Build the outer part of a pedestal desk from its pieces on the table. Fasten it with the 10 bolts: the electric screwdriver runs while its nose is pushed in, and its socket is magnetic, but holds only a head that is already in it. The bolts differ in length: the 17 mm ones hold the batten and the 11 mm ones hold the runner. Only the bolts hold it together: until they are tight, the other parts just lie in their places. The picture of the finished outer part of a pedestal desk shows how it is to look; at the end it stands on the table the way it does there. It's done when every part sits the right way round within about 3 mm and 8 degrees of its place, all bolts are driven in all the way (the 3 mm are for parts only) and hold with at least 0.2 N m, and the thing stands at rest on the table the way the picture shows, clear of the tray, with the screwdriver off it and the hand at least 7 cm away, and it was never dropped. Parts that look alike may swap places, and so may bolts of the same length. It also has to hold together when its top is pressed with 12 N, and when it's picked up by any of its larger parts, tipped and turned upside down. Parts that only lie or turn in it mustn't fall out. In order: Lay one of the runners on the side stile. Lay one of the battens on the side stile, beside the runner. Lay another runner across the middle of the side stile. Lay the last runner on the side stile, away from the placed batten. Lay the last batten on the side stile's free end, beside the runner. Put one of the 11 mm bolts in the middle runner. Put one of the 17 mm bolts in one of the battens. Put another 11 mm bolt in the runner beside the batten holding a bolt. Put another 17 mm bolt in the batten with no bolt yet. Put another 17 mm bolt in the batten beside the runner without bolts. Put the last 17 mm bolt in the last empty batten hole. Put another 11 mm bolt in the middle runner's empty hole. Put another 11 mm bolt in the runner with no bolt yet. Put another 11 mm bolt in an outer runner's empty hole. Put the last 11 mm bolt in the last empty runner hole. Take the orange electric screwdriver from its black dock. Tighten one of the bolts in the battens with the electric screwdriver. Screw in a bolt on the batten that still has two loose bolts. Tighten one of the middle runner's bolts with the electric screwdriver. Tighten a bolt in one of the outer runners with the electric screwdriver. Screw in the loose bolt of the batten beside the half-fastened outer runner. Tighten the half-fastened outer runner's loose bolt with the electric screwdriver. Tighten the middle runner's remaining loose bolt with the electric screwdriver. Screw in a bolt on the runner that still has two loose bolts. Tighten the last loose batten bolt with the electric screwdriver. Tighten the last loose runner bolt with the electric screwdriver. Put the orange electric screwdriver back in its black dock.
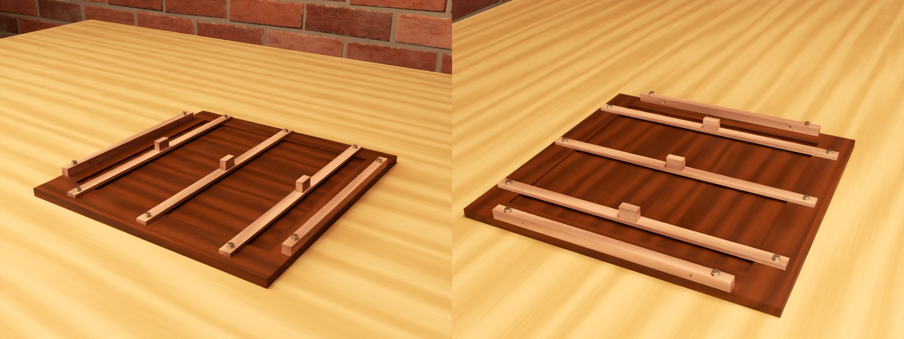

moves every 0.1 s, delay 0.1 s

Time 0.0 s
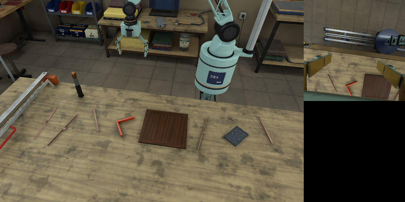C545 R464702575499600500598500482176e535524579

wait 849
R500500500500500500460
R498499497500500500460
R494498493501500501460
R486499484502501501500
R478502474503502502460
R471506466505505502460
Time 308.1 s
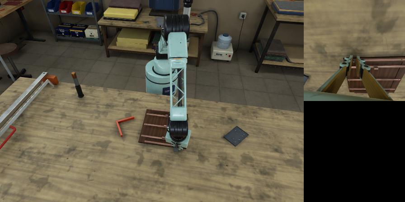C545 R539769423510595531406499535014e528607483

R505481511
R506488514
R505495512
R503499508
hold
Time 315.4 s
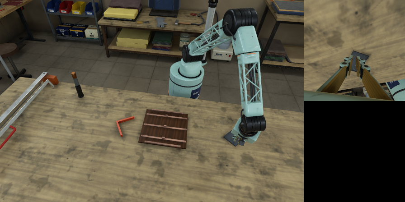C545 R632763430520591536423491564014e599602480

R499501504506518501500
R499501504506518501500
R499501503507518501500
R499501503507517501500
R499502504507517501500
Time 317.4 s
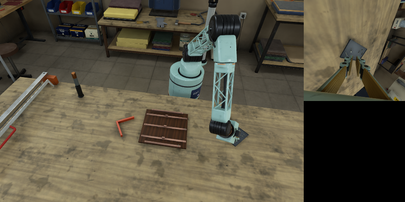C545 R632765439558573536534438570014e581606474

R502501504512515502500
R502500504511515501500
R502501503511515501500
R502501503512515501500
R502501503512514501500
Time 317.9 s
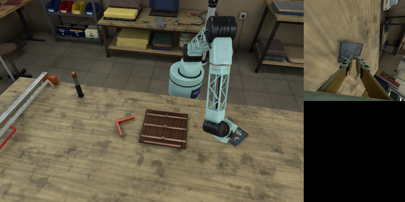C545 R633766440566568533553427543014e578608473

R502501503512514501500
R503500503512514501500
R502500502512514501500
R501500502512514501500
R501500501513514501500
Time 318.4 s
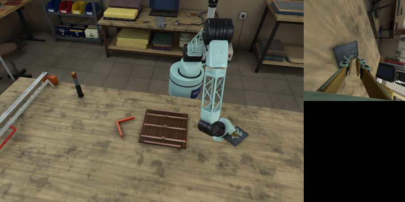C545 R635766442573562530562422510014e574609472

R502501501513514500500
R502501502513513500500
R502501502513513500500
R502500501513513501500
R502501501513513501500
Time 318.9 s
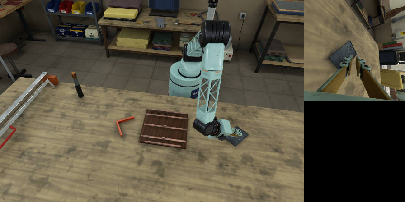C545 R635766443578557525562424478014e572611470

R502501501513513500500
R502501500514513500500
R502501500514513500500
R502502500514513500500
R501502500514512500500
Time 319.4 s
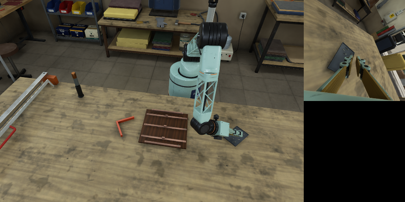C545 R637767443584551519552437442014e569614469

R501501500514512500500
R501501500514512499500
R501502500514512499500
R500502499514512500500
R500501499514512500500
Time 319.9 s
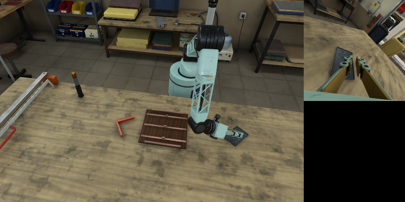C545 R637768443588547512535455418014e566616467

R500502499514512499500
R501503498514512499500
R501502498515512499500
R500502499515512499500
R500503499514511499500
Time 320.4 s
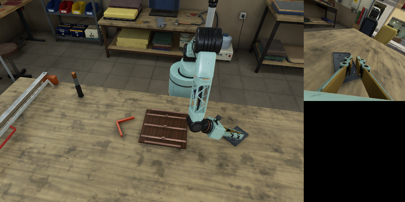C545 R637769442590543504514480403014e564618466

R500504499513510498500
R500506499511508499500
R500507500507506499500
R500507501503503500500
R500506500501501500500
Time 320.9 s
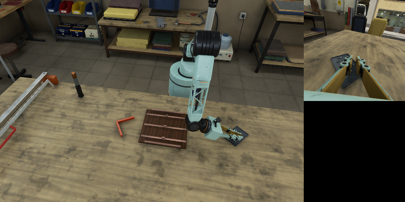C545 R637772442591541499499500400014e563622463

hold
hold
hold
hold
hold
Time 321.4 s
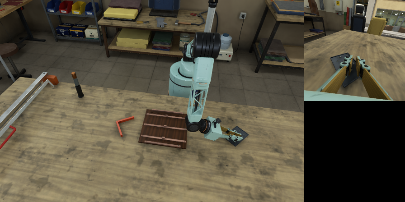C545 R637773442591541499499500400014e563622463

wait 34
R500501500500498500500
R500502499500495500500
R500504499500494500500
R500506499
R500507500
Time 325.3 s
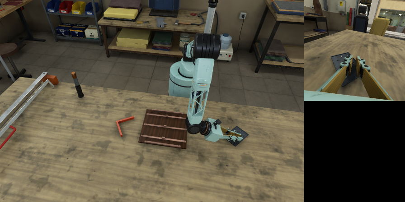C545 R637774441591541504504500400014e563624462

R500507500
R500506500
R500506500
R500505500500500501493
R500503500
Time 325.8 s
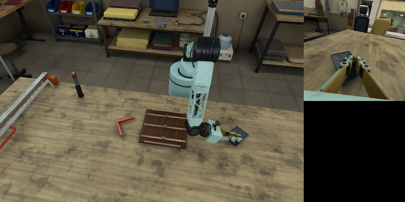C545 R637776441592540505505500400014e563626460

hold
R500502500
hold
hold
hold
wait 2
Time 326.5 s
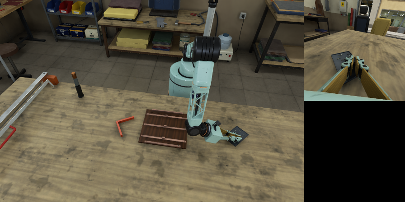C545 R637776442591540505505500400006e563626461

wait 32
R500501499
R500495499
R500487500
R496474501500502504500
R489467500500503508500
R480467501500505512500
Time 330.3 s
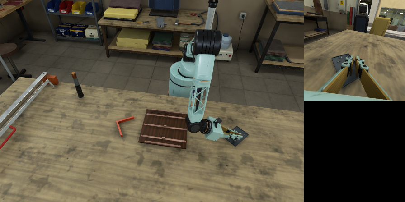C545 R635766442589545502503500400006e563614469

R472475499500506516500
R466480499501507518500
R462485498502507519500
R460490497502507519500
R459493497502507519500
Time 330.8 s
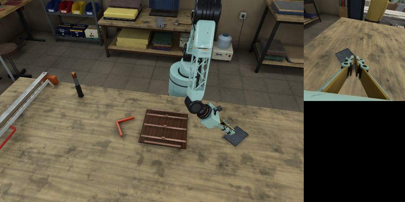C545 R617756441571570492489501401006e563589493

R459496496503507519500
R458497496504507520500
R457499495505508521500
R457500495505508520500
R458501495505507520500
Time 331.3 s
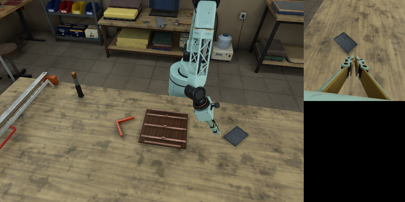C545 R594754439545589490474502403006e565578507

R459501495506507520500
R459503495506508520500
R459505495507508519500
R460506496507507519500
R461509495508507519500
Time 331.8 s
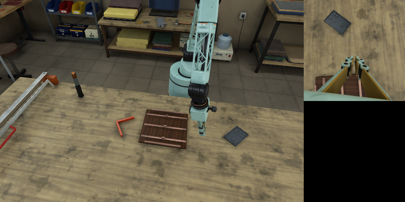C545 R573756437516599497461503408006e568577509

R461513495508508519500
R462517495508508519500
R470522496507506516500
R480526497505504512500
R489524498503502508500
